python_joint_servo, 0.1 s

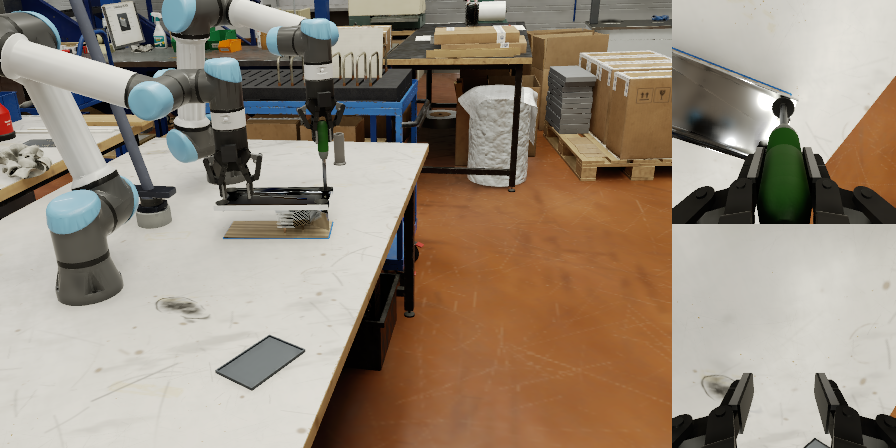R joints 3 -19 125 107 90 78, 393 -268 215, 0 0 -100, 96 26 0, 50. L joints 24 10 91 102 90 -36, 515 65 264, 1 -1 -100, 87 50 0, 30. Camera 982 -1584 703, -24 89 -38, 97 24 -4
right.servo_j([0.057, -0.323, 2.182, 1.862, 1.573, 1.362])
right.gripper.move(0.050)
left.servo_j([0.425, 0.177, 1.596, 1.783, 1.564, -0.621])
left.gripper.move(0.030)

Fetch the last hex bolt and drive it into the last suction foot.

left.servo_j([0.426, 0.178, 1.602, 1.791, 1.566, -0.620])
left.gripper.move(0.000)
